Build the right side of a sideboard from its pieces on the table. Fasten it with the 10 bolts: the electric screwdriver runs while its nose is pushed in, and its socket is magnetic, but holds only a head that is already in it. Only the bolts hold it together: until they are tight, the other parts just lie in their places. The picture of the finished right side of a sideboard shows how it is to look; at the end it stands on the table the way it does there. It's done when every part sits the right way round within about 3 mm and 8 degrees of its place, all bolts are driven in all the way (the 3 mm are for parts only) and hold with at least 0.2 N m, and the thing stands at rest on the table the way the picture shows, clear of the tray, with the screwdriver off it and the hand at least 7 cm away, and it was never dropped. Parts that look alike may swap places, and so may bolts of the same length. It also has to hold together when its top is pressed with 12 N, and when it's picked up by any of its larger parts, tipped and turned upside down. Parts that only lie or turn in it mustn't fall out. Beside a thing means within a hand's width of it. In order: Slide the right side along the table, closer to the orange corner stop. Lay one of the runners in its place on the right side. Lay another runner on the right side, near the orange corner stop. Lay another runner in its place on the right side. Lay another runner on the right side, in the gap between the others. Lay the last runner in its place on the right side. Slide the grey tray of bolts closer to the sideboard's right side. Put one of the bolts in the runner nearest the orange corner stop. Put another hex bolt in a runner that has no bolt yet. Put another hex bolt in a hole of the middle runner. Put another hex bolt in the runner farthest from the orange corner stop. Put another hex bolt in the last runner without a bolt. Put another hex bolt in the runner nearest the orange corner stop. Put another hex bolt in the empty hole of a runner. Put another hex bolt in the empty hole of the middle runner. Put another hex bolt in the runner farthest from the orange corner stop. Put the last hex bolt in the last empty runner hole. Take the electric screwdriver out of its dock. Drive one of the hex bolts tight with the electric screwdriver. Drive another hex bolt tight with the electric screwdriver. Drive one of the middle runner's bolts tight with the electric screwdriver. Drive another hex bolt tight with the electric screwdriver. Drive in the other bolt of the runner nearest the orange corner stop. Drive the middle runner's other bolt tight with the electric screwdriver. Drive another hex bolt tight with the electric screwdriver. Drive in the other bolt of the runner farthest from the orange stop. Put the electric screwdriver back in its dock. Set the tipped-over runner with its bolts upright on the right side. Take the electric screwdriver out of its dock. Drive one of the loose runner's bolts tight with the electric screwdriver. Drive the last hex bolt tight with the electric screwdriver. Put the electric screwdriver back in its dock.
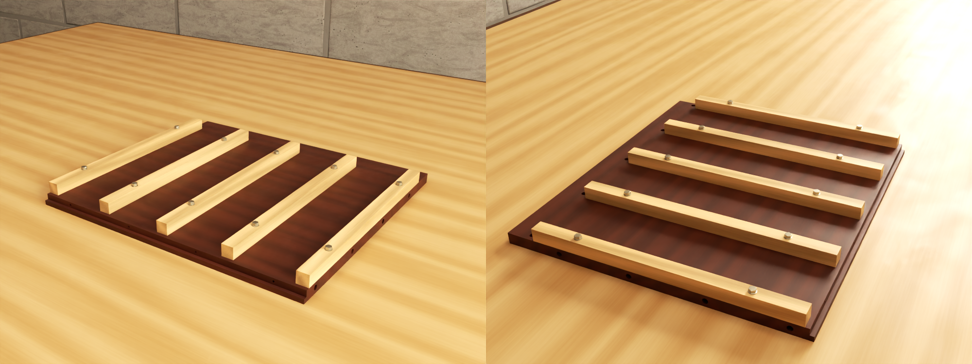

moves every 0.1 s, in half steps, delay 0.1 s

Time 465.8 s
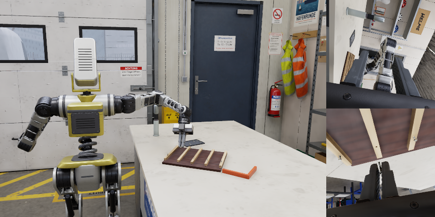C511 R527622596488579440595493471006e491565685 L362588692598500522500400500040e300624618

R498522499
R499512502
hold
hold
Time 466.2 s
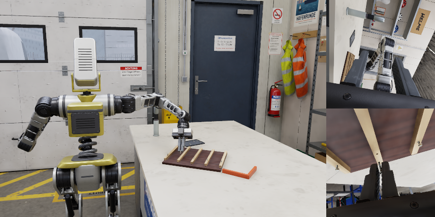C511 R526627595489578438595490470006e491567685 L362588692598500522500400500040e300624618

hold
R500500500
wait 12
R500502500
R500504500
R503508500
R503510500
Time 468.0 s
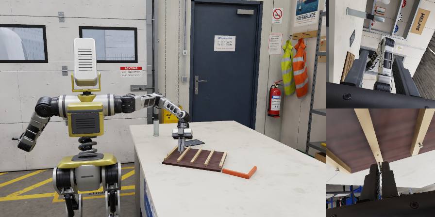C511 R526628595489578438595490470006e491568685 L362588692598500522500400500040e300624618

R500510500
R500510500
R500508500
R500506500
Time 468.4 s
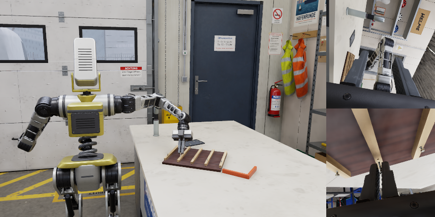C511 R527630595489578438595490470006e491568685 L362588692598500522500400500040e300624618

R500504500
R500504500
R500504500
hold
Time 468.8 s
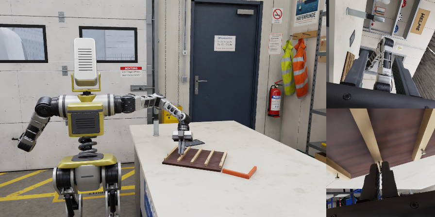C511 R527631595489578438595490470006e491569685 L362588692598500522500400500040e300624618

R500502500
R500504500
R499504502
R500504500
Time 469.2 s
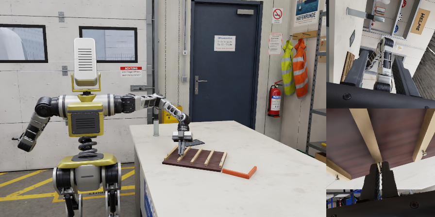C511 R527632595489578438595490470006e491569685 L362588692598500522500400500040e300624618

hold
R502502501
hold
hold
hold
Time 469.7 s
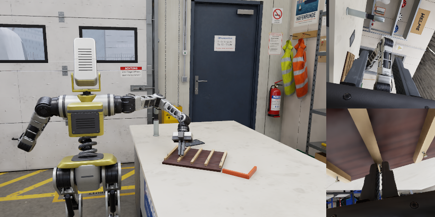C511 R527633595489577438595490470006e491569685 L362588692598500522500400500040e300624618

hold
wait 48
R500500500501500498514
R500500500501500498507
hold
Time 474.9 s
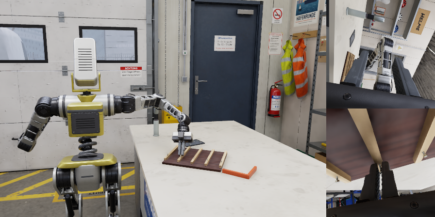C511 R527633595489578438595490470006e491569685 L362588692598500522500400500040e300624618

hold
hold
R500500500
hold
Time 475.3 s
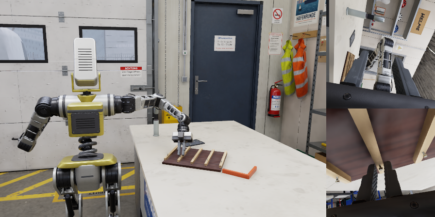C511 R527633595489578438595490470013e491569685 L362588692598500522500400500040e300624618

hold
R500498500
R500494500
R500488500
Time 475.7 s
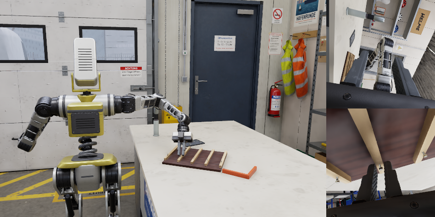C511 R527632595489578438595490470013e491569685 L362588692598500522500400500040e300624618

R500476500e499486502
R500464503501500498500
R503458505501498493500
R508460512500496487505
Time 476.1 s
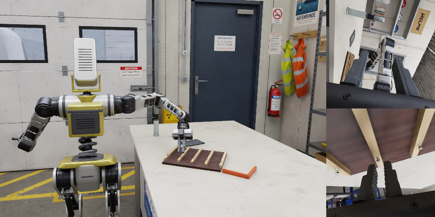C511 R527629595489578438595490470013e491566685 L362588692598500522500400500040e300625618

R514470521502492481500
R515478525503490474500
R519484528505490468500
R522488530506492467500
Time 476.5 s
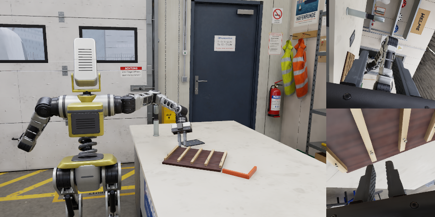C511 R529620600505580440594476475018e484563689 L362588692598500522500400500040e300625618

R522490533506494467500
R521488535508494465500
R519488534509494466500
R519490534509496466504
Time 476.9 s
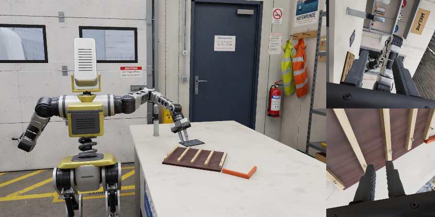C511 R534617607529578445586453478018e475558693 L362588692598500522500400500040e300625618

R519490534511498468500
R519488534512500466500
R519488534512500466500
R519490534514502467500
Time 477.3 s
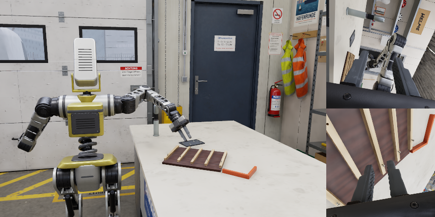C511 R539615614550572451571434475022e467557695 L362588692598500522500400500040e300625618

R519490534514504467500
R518490535515504469500
R516490534517504470500
R518492532517506470500
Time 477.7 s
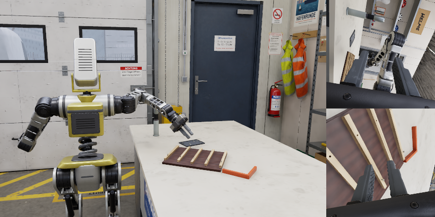C511 R543613622566562457552422466022e459562697 L362588692598500522500400500040e300625618

R518494532517508470500
R515494533518510471503
R513492531518512471500
R515494533520512472500
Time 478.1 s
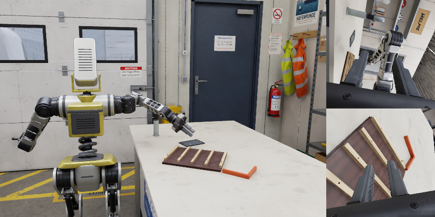C511 R547611629576551460531418452025e452567697 L362588692598500522500400500040e300625618

R515494533520512472500
R514496530520514475500
R513498529522514476500
R512498530522516476500
